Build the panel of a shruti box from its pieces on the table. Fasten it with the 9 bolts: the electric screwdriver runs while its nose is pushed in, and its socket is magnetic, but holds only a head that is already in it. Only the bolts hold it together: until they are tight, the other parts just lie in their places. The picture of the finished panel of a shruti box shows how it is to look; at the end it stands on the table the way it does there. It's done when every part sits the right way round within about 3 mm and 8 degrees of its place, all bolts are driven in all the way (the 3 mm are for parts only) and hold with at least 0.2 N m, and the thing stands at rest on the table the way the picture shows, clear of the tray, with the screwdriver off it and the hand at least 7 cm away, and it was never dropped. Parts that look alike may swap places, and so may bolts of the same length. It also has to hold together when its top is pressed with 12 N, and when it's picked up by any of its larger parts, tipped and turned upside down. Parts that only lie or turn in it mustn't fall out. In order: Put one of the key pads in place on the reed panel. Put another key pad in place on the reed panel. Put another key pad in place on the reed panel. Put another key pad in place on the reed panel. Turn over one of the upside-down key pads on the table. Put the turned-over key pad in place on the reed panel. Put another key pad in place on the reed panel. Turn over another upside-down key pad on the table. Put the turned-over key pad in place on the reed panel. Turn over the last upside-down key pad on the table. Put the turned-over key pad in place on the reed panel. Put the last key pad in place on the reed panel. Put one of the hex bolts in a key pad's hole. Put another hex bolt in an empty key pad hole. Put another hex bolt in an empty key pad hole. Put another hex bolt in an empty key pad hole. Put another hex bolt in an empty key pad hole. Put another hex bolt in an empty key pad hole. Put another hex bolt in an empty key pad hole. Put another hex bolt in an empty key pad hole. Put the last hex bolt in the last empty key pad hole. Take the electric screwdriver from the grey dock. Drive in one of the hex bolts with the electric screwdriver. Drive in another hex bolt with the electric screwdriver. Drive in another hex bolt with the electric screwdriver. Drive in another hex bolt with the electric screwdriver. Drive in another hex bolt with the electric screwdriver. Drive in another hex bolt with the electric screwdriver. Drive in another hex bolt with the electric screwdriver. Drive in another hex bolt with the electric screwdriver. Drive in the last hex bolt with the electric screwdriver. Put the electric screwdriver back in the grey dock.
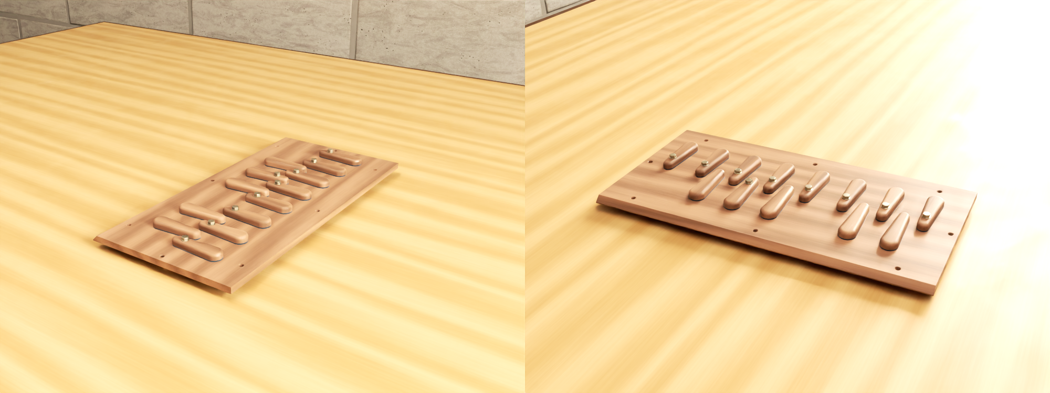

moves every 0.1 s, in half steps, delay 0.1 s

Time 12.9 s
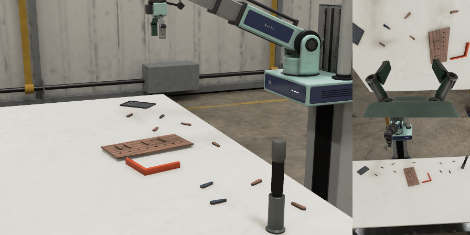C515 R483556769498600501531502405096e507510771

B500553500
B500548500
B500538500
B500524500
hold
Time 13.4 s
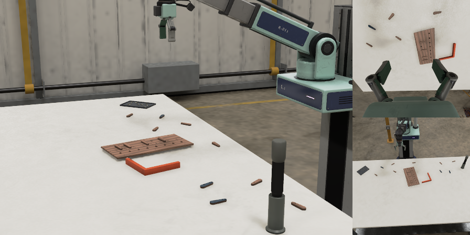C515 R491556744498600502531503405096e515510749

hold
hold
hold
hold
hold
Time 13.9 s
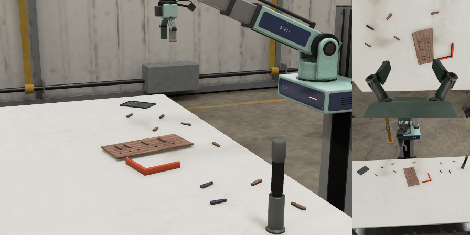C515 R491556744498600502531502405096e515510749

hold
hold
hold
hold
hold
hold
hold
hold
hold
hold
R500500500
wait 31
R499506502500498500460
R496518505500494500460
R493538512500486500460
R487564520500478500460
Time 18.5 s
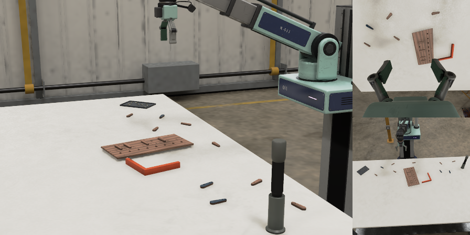C515 R491559745498600502534502406065e514513750

R484588528500470500464
R481606533500462500500
R480616537500458500500
R478618536500458500500
R477618538500458500500
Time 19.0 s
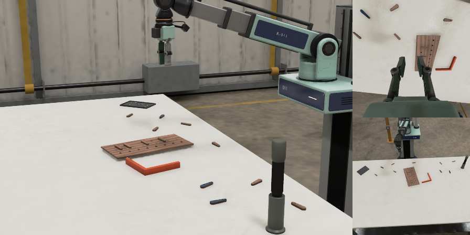C515 R487581752498600501558502419030e511532756

R475618537499458502500
R475620537499458502500
R477620538501458503500
R478622536502458501500
R480622537502458501500
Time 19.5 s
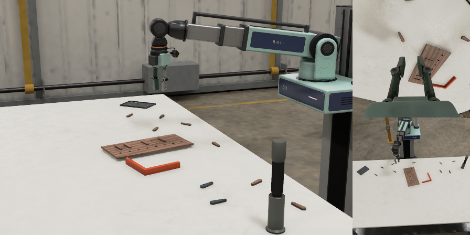C515 R482608759498600500581502441030e507554763

R478620536500458500500
R479614534500460500500
R481602529500466500500
R489584521500478500500
R495562511499488502500
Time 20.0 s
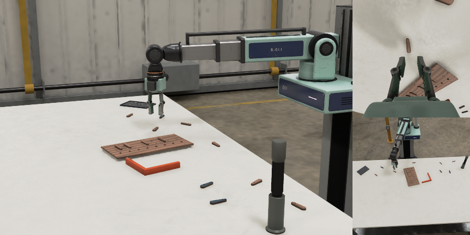C515 R478632766498600499594501465030e503575769

R498540504
R499524502
hold
R500504500
hold
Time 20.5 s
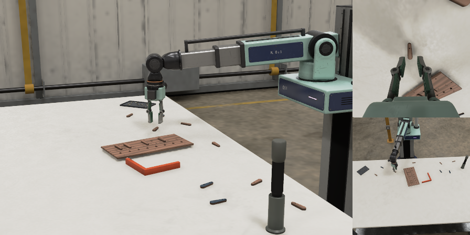C515 R477637766497600499594502467030e503580769

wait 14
R499504502
R498514504
R497526503
R495536502
R495536502
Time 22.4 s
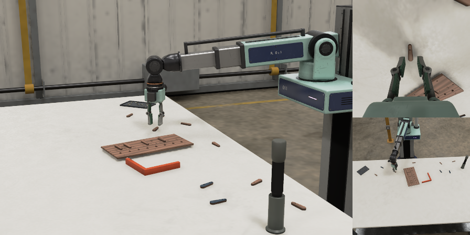C515 R477641767497600499594502467030e503583769

R497528501
R499518502
hold
hold
hold
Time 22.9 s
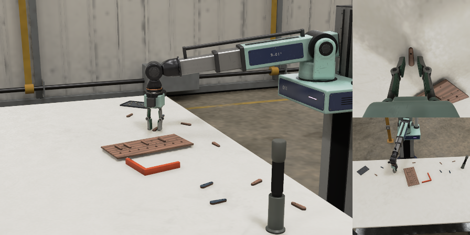C515 R477645767497600499594502467030e502586770

R500500500500500500470
hold
hold
hold
hold
hold
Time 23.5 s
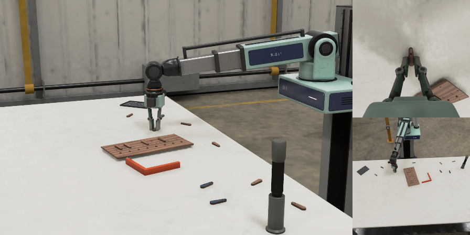C515 R477645767497600499594502467014e502586770

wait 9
R500498500
R501488498
R502472496
R508454486500494500500
R514440471500486500500
R530448445500472500500
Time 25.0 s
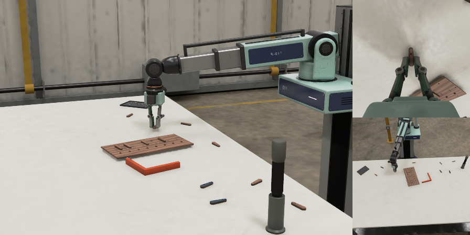C515 R477640766497600499595502469014e503580768

R543466420501460498500
R554486404500452500500
R557496396500448500500
R560498395500448500500
R558498394500448500500
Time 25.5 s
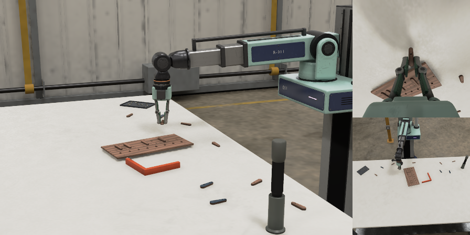C515 R487634747498600499600502500014e514576751

R558496394498446499500
R557496396498446499500
R556498400498450499500
R554504405500454500500
R540516428500466500500
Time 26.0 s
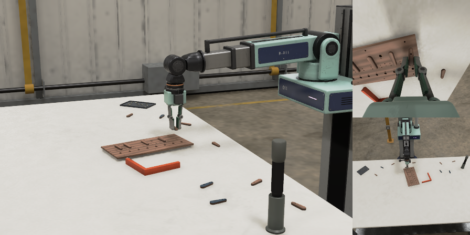C515 R500633725498600498592502539014e525576733

R526528455498478499500
R510530481498490499500
R503522493
R501512498500498500500
hold
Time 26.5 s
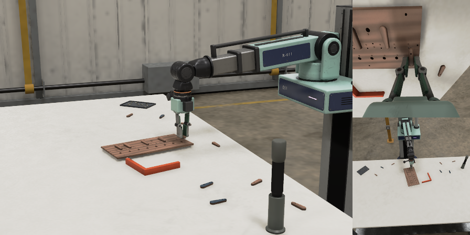C515 R505638717499600498586502550014e528580728

hold
hold
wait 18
R495490502500502500500
R490484502500504500500
R488492503
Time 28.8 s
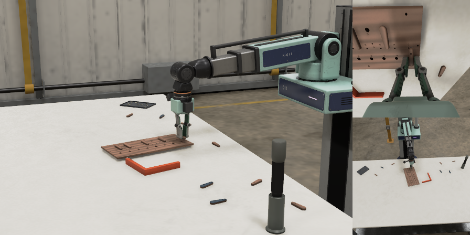C515 R504637717499600498587502550014e527579728

R488508503500504500500
R492516503
R495514502
hold
R500504500
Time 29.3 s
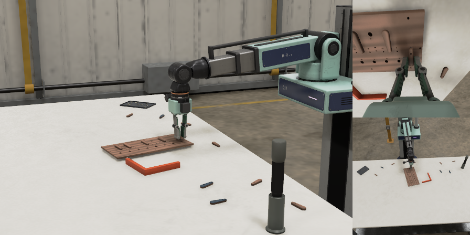C515 R503639717499600498588502548014e526581729

hold
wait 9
R500502500
R500508500
R501512498
R501514498
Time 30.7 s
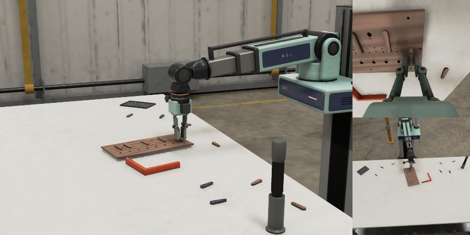C515 R503640717499600498588502548014e526582728

R500512500
R500508500
hold
hold
R500500500
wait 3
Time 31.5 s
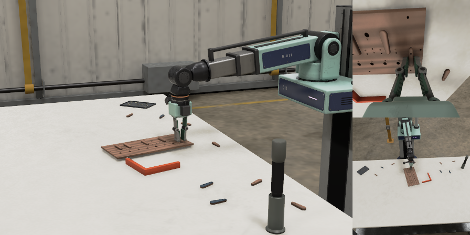C515 R503641717499600498588502548014e526583728

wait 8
R500500500500500500514
R500500500500500500509
hold
hold
hold
hold
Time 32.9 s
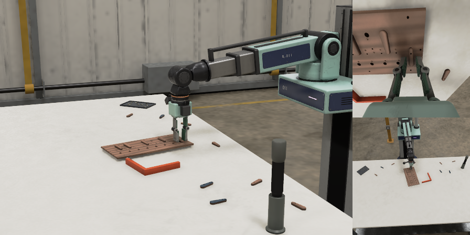C515 R503641717499600498588502548023e526583728

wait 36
R500496500
R500482500
R506466501500500500507
R528450501500502500500
R556446502500506500500
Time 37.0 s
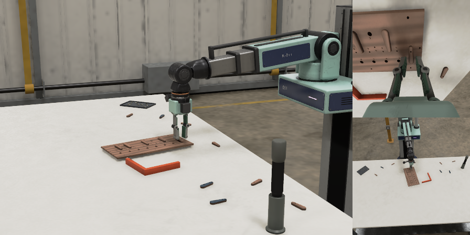C515 R504636717499600498588502548030e527579729

R588466503500510500500
R611490504500512500500
R623510503500514500500
R618520503500512500500
R591530502501510498500
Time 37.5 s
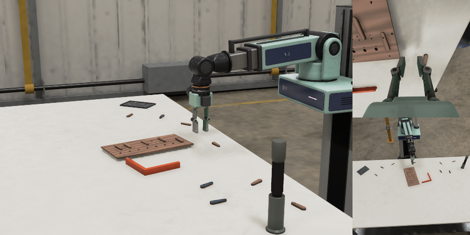C515 R527634718498600498591502540030e549576731

R558536501
R528534501
R511524500
R503512499498500499500
hold
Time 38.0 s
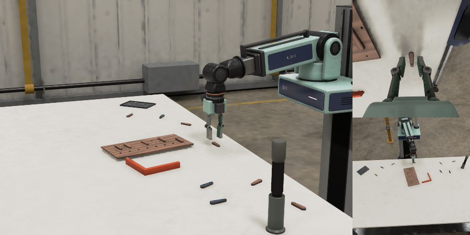C515 R534640718499600498592502538030e556581731

R500502500
hold
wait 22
R502512501
R502524501500498500500
R502528501
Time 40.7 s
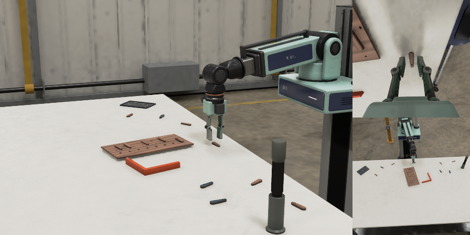C515 R534641718499600498592502538030e556583731

R500524500
R500514500
hold
hold
R500500500500500500470
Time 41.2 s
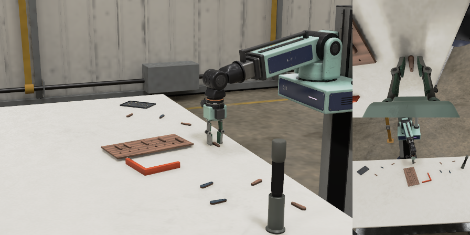C515 R534645718499600498592502539030e556585731

hold
hold
hold
hold
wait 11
R500492500
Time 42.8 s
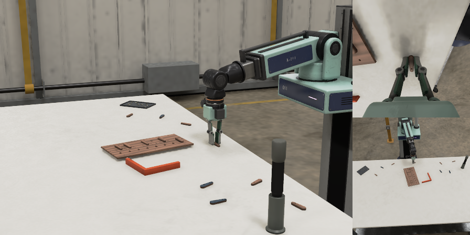C515 R534645718499600498592502539013e556585731

R498480499
R489460500500498500500
R474442500
R445444501500498500500
R415462501500496500500
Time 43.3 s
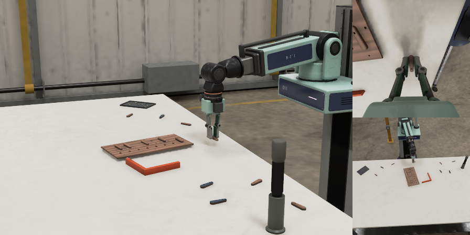C515 R530636718499600498592502540014e552578731

R391482501
R380496501500494500500
R379498503502494501500
R379498503501494503500
R379498503501494503500
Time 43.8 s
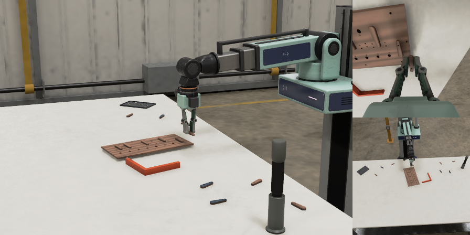C515 R506634719499600498590501543013e528577730

R377500502
R381502503500496500500
R388502502500496500500
R410512501500496500500
R439524500
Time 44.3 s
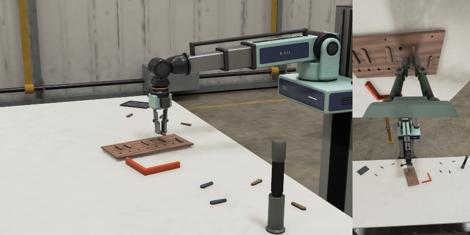C515 R481634719500600498589501546013e504577729

R468530499
R487526501
R497516501
R500508500
hold
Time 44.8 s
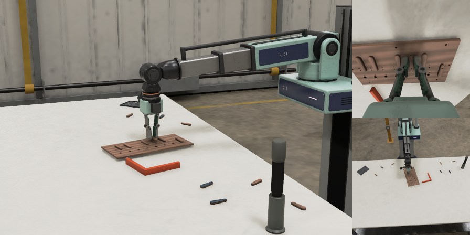C515 R477639719499600498588502547013e500581728

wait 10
R500502500
R500506500
R500510500
R500512500
R500512500
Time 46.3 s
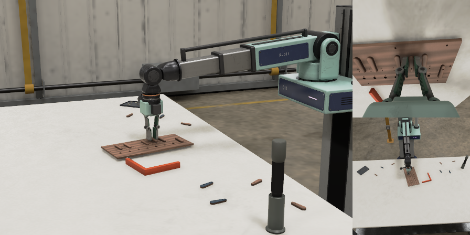C515 R477641719499600498588502547013e500583728

hold
R500504500
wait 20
R500502500500498500514
R500502500500498500510
hold
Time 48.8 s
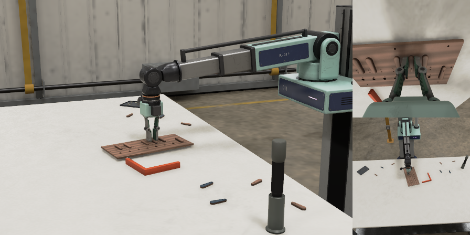C515 R477641719499600498588502547014e500583728

hold
hold
R500500500
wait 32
R500488500
R501472503500500500506
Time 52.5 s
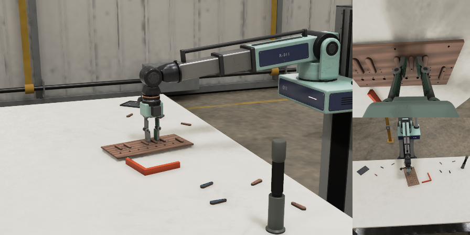C515 R477641719499600498588502548024e500583728

R508452517500498500500
R517442536500494500500
R533452564500488500500
R547472588500482500500
R557492605500478500500
